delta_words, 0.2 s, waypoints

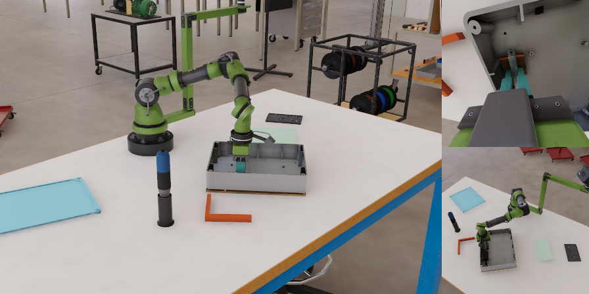R 63 762 1565, -2 100 0, 9 0 100, 13. Camera 803, 0 39 92, 100 0 0

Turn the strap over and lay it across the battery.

R up 1 tipright 1 open 7
